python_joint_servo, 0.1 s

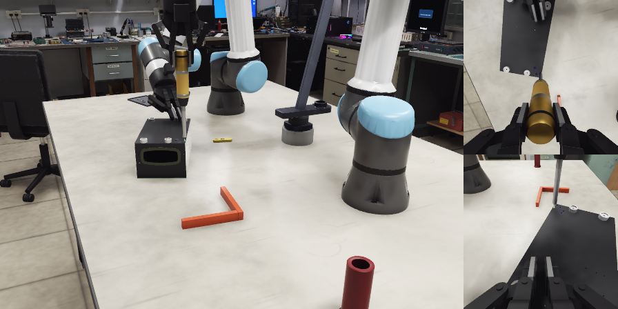R joints 6 8 144 161 32 100, 385 -48 124, 0 84 -54, 100 0 0, 10. L joints 24 -5 101 96 90 -79, 416 111 308, 0 0 -100, -97 24 0, 30. Camera 755 1112 471, -40 -84 -36, -91 42 1
right.servo_j([0.097, 0.137, 2.519, 2.810, 0.566, 1.748])
right.gripper.move(0.010)
left.servo_j([0.427, -0.090, 1.757, 1.668, 1.569, -1.384])
left.gripper.move(0.030)

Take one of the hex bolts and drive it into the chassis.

left.servo_j([0.427, -0.090, 1.760, 1.670, 1.569, -1.384])
left.gripper.move(0.000)
